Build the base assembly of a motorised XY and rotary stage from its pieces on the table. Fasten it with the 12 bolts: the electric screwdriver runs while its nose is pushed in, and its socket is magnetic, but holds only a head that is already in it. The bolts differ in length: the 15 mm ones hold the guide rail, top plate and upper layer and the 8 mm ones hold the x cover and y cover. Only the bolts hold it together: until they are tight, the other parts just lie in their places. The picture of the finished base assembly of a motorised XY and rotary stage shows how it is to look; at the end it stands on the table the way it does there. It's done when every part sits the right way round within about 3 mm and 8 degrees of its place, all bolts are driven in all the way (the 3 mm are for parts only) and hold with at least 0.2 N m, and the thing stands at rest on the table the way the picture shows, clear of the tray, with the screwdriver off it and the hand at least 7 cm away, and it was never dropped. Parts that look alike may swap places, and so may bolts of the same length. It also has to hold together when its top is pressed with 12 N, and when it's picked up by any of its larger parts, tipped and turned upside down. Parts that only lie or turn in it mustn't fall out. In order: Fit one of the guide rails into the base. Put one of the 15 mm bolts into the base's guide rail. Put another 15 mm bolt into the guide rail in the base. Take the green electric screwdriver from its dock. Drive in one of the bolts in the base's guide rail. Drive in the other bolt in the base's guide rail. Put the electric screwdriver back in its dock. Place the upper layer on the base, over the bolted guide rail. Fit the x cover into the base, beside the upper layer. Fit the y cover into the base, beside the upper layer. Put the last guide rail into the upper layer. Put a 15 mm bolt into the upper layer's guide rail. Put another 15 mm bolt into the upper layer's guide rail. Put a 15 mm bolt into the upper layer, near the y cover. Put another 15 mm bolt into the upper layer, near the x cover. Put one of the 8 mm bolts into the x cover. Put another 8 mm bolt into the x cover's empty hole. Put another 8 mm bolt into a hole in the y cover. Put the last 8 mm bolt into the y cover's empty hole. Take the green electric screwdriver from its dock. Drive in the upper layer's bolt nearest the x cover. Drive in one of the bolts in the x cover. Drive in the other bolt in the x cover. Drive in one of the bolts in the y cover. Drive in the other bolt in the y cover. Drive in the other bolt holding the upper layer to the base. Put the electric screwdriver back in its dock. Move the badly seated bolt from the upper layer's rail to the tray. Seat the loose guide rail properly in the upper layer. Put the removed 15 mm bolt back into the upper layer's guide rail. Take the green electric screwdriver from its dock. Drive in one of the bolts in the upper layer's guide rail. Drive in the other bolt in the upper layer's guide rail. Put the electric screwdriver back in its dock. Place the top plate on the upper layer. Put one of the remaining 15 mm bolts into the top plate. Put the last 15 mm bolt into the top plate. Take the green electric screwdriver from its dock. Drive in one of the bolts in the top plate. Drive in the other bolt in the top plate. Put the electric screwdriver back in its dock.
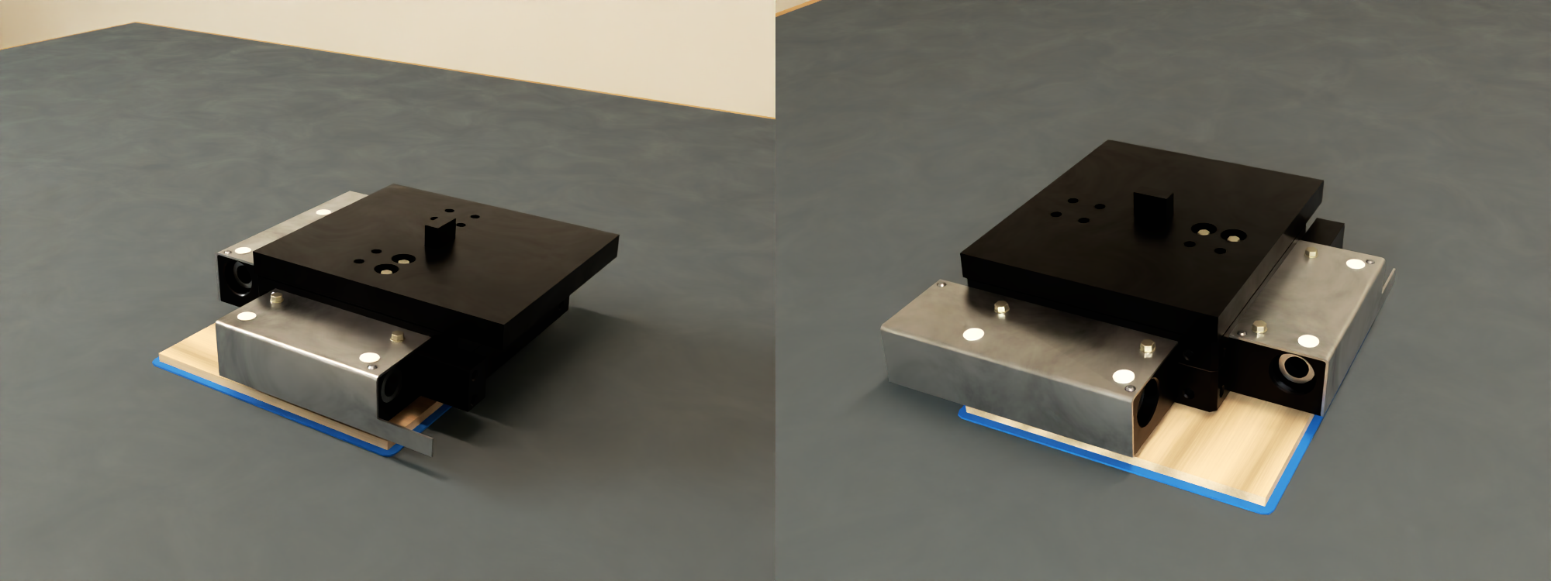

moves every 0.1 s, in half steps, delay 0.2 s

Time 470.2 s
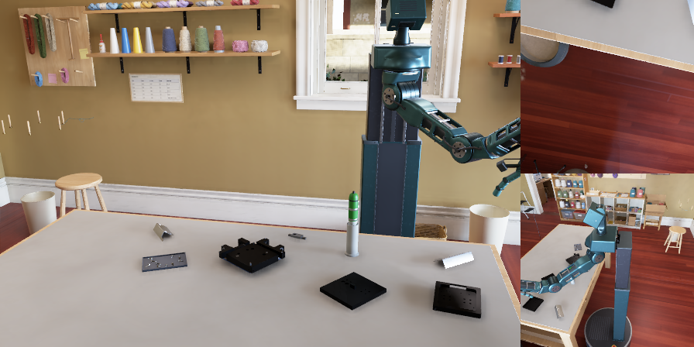C518 R678628557501600497556502583148t500392635i594554638m405555638e662603625

R522498506500496500500 B514498446
R524498506500494500500 B513499451
R526498505 B512499455
R527500504500496500500 B510499460
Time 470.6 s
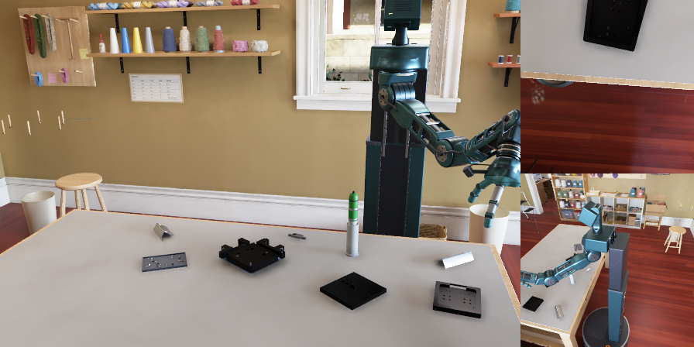C518 R652629545500600497567502574148t500392635i594554638m405555638e646603615

R527500503500496500500 B509499465
R527500504499494498500 B507499471
R530498505499494498500 B506499476
R530500504500494500500 B504499482
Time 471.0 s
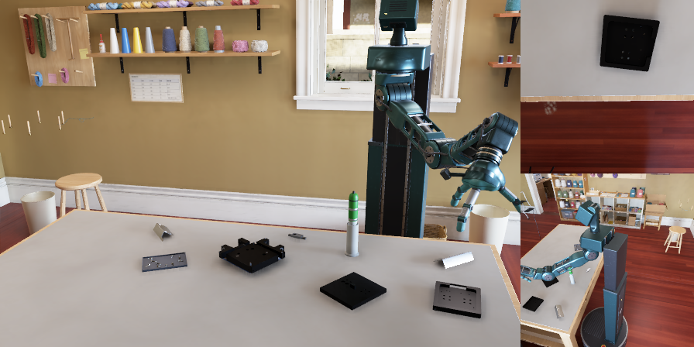C518 R637629540500600497573502568148t500392635i594554638m405555638e636602610

R532500503 B503499488
R535500503500494500500
R532498502500494500500
R528498502
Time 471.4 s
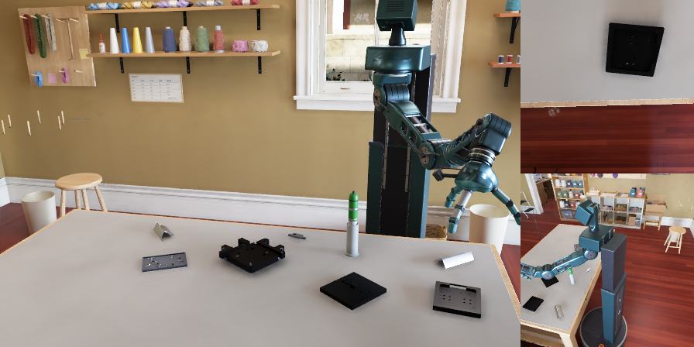C518 R633629538501600497574501567148t500392635i594554638m405555638e633602608

R517500503498498501500
R507500501
R500502500500498500500
R500500500
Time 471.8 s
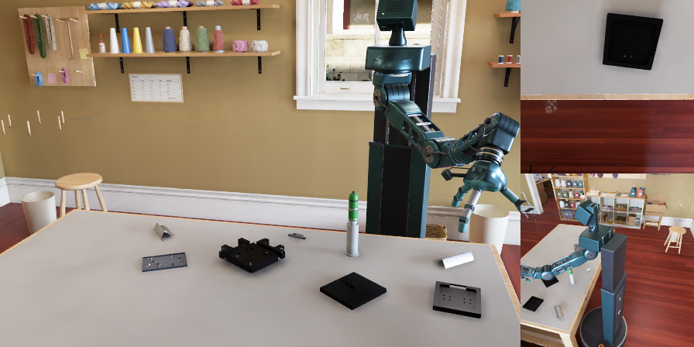C518 R639628538500600497572502569148t500392635i594554638m405555638e636602609

R500500500
hold
hold
hold
B500500500
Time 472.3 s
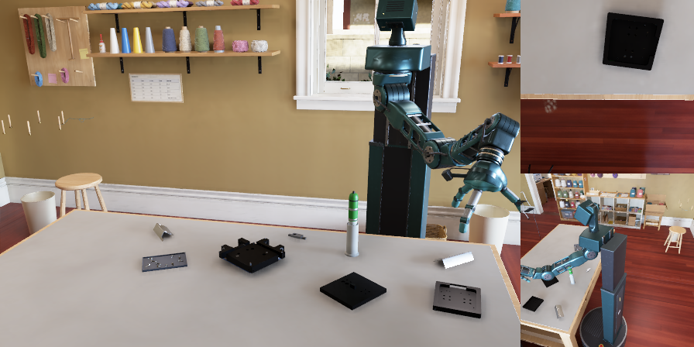C518 R639629538500600497572502569148t500392635i594554638m405555638e636602609

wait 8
R504502498498502496500t500505504i495497502m504497502
R514508491495510489500t500510509i490495507m510494506
R523514484489520478500t500512509i489494508m510494507
R534520474484532468500t500511508i490494507m510494507
R541524469481540460500t500503502i495497504m505497504
R543522466481544456500t500501501i497498502m504498503
